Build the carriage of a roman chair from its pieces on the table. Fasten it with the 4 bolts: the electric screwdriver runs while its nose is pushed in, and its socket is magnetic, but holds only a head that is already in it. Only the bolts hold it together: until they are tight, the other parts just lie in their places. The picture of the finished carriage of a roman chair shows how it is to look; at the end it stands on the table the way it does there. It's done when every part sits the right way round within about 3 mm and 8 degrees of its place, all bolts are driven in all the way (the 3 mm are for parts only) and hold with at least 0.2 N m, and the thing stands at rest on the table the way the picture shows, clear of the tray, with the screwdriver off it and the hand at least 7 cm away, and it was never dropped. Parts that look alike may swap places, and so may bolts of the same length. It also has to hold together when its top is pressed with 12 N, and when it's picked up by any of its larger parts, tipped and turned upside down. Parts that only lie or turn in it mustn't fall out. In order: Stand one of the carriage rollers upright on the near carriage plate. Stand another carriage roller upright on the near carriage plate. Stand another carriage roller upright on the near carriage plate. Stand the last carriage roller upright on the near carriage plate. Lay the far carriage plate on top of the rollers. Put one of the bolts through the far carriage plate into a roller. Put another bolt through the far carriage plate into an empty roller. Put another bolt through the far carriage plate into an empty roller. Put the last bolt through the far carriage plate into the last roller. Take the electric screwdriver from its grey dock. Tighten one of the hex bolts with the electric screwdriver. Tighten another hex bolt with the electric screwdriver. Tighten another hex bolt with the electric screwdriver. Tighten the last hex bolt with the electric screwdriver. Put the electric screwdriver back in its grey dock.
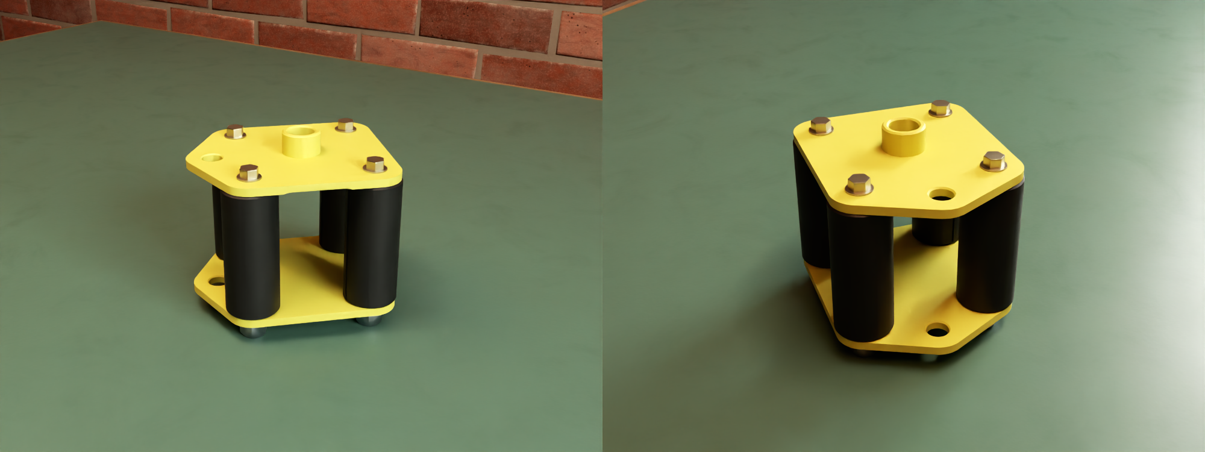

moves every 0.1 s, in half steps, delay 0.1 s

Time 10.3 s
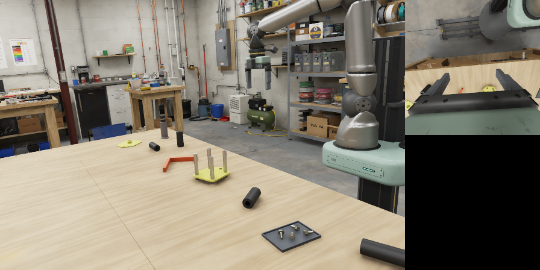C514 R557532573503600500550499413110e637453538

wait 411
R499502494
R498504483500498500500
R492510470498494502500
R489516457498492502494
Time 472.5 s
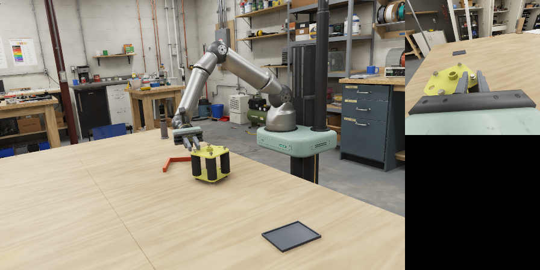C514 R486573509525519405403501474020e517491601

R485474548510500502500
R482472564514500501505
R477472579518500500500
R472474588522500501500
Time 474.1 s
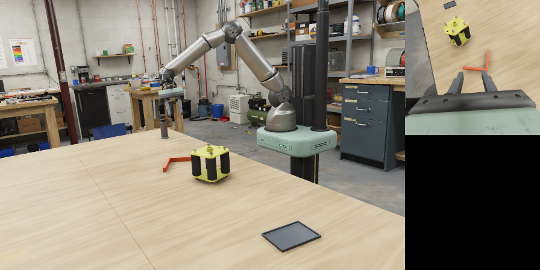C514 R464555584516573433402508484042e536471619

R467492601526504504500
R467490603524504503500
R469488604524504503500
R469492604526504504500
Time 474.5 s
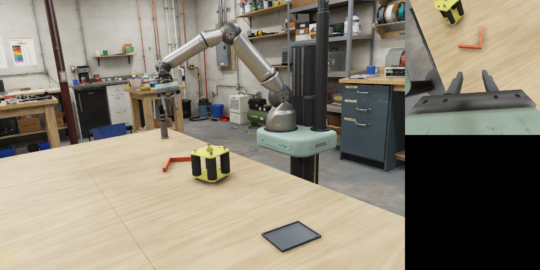C514 R457552606513584448401508488045e534472621

R469492604525504506500
R467490603525504506503
R468490599525504506500
R468490597525504506500
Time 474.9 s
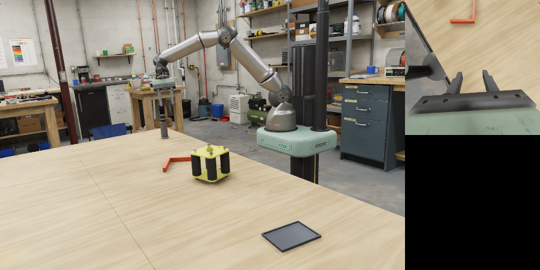C514 R450550629508593465400506493048e530475625

R468490599525506506500
R466492597523506507500
R472496592521504507500
R476500583520504504504
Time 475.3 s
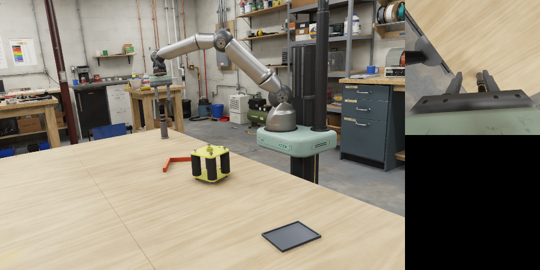C514 R443548651503598482400503498048e525480629

R479502567518504504500
R484502552514502503497
R490502535509500504500
R494504519
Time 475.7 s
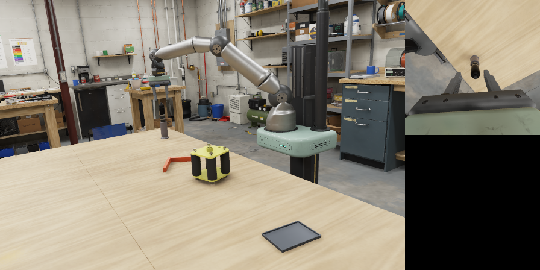C514 R438548668500600496400500500049e521485632

R496502509502500500500
hold
hold
hold
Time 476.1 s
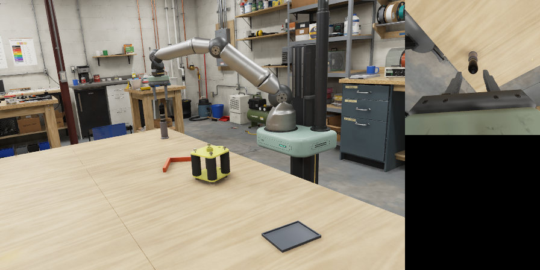C514 R437549670500600497400500500049e520486633

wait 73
R500502500
R500508500
R500518500
R498530498
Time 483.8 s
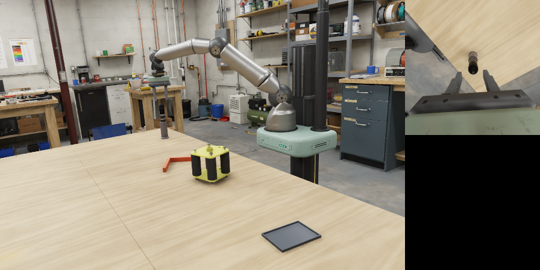C514 R437551670499600497400499500049e520486633

R498540498
R498548500
R498554500
R500554500
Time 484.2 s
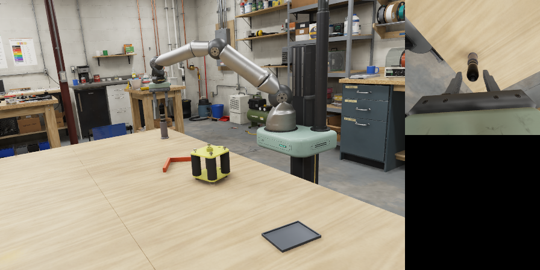C514 R437560670500600497400500500049e519487632

R500548500
R498540500
R498532500
R500518502
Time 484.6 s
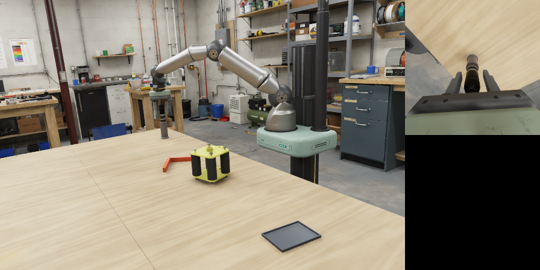C514 R437571669500600497400500500049e517490632

R500508502
hold
hold
R500498500502500500460
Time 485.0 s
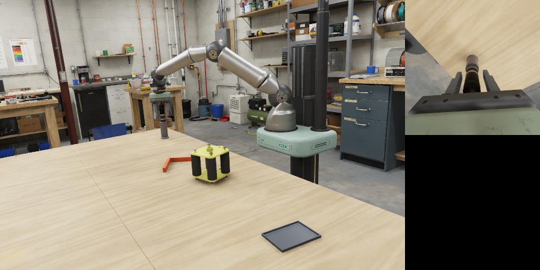C514 R436572670499600497400499500049e516490632

R500498500502500500460
R500500500500500500460
hold
hold
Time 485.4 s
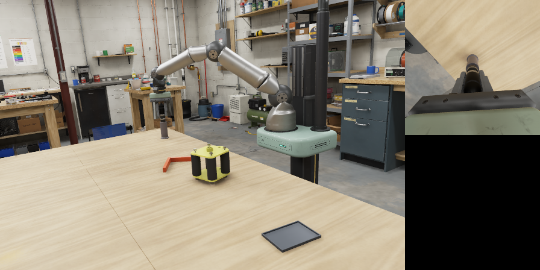C514 R437571670500600498400500500030e517490632

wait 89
R500498500
R500492500
R500484500
R500470500
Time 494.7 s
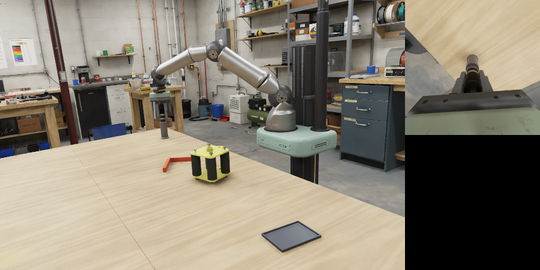C514 R437570670499600498400499500030e517489632

R500456502
R500440502
R502428500
R500418498
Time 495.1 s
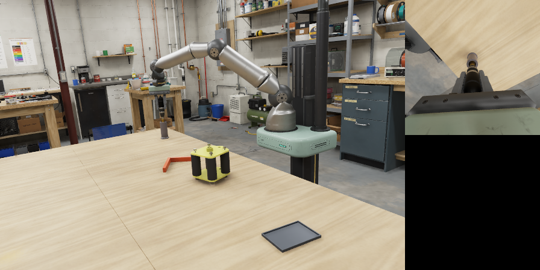C514 R437560670499600498400499500030e518488632

R501416496
R503424488
R505434477
R511444461
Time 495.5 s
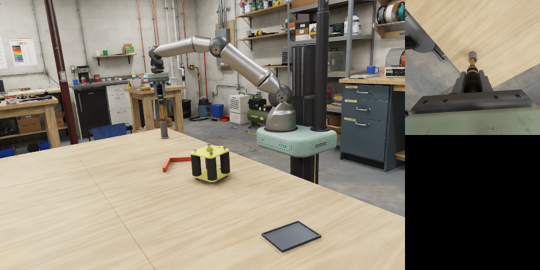C514 R437542668499600498400499500030e521485632

R515456450
R523466433
R528476420
R530480410
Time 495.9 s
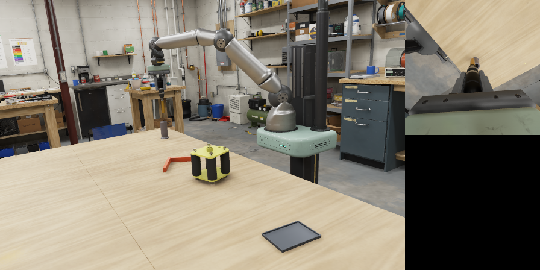C514 R441534655499600498400499500030e526479626

R530484408
R530488408
R528490410
R526490409
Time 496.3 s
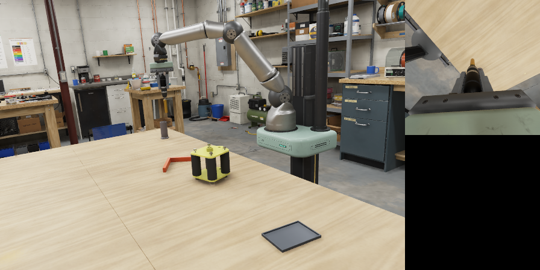C514 R448531635499600498400499500030e536471617

R527488404
R530490402
R531494404
R531496406
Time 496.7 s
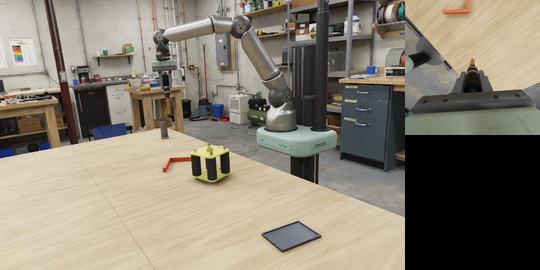C514 R454529614499600498400499500030e544466610

R531498406
R531500404
R532502403
R532504403
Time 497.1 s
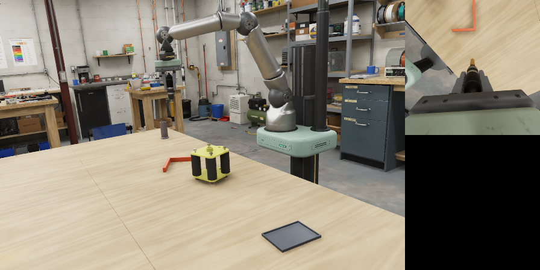C514 R461529592499600498400499500030e551463605

R530504402
R529506404
R531510404
R532510403498500500500
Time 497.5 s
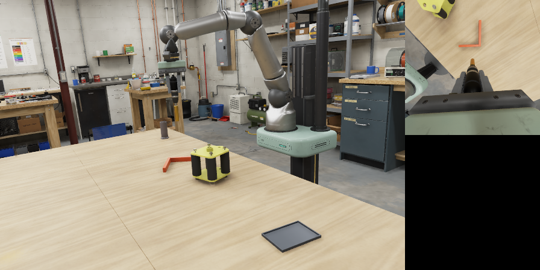C514 R467531571499600498400499500030e554463599

R530508402
R529508404
R531510404
R533510405
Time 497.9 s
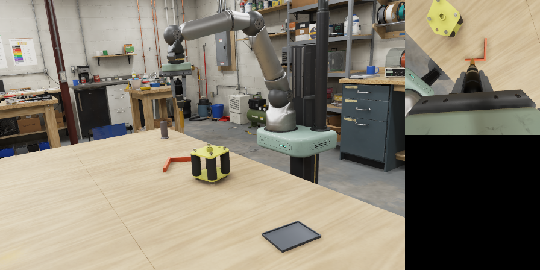C514 R474533549500600498400500500030e555465592

R531508404
R529508404
R526508408
R525512415
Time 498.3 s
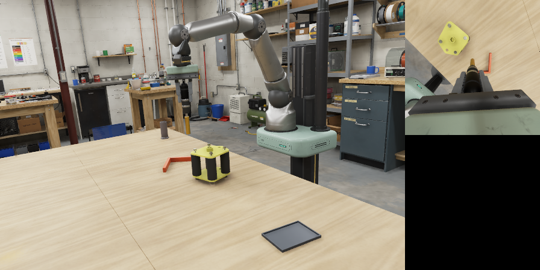C514 R481535528500600498400500500030e555469583

R522514427
R519514441
R514512454
R509510469
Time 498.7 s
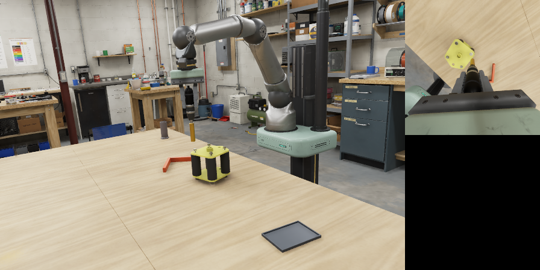C514 R485538513500600498400500500030e554474574

R504506482
R502502492
hold
hold
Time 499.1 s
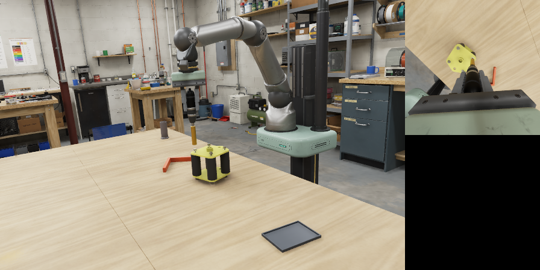C514 R486540509500600497400500500030e553476571

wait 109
R500502500
R500504500
R500508500
R500512498
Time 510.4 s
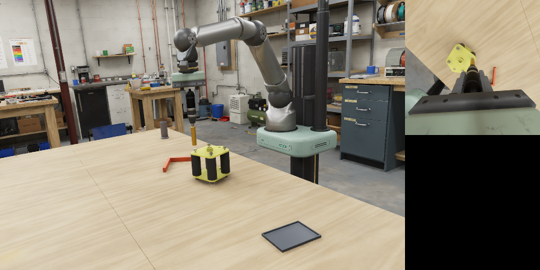C514 R486541509500600497400500500030e553476571

R500514498
R500514500
R500510500
R500506500
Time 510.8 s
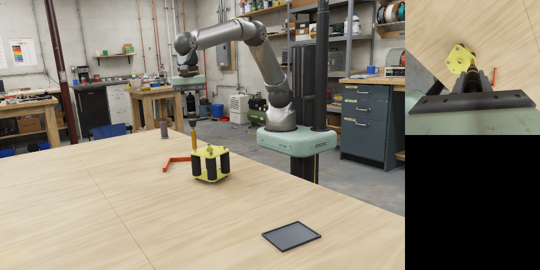C514 R486544509500600497400500500030e553477571

R500506500
R500502500
R500502498
hold
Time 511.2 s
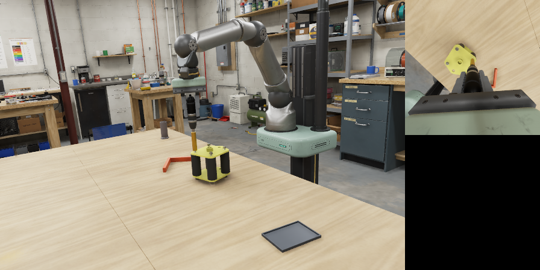C514 R486545509500600498400500500030e553477571

R500504498
R500504500500500502500
R500506500
R498506500
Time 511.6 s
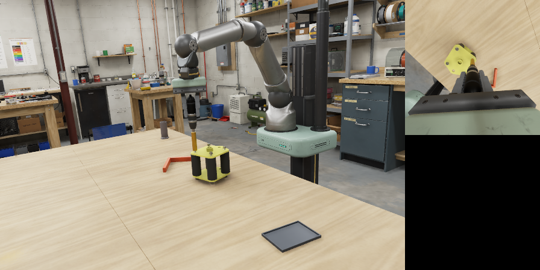C514 R486545509499600498400499500030e553477571

R498508500
R500510500500500500500
R500510500
R500510500
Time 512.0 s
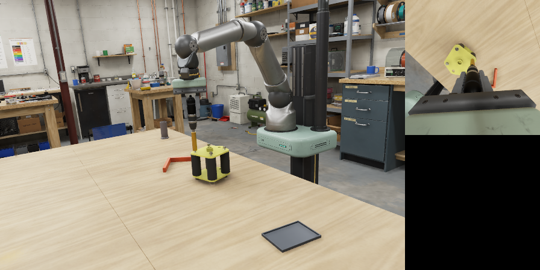C514 R486546509499600498400499500030e553477571

R498510500
R498510500
hold
R500510500
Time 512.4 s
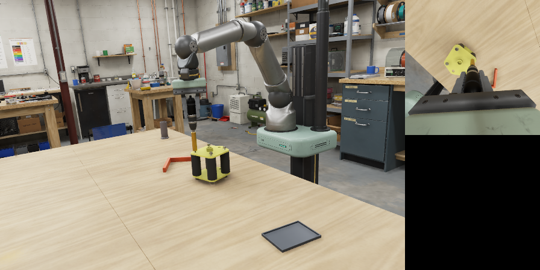C514 R486546509499600498400499500030e553477570

R500510498
hold
R498510498
hold
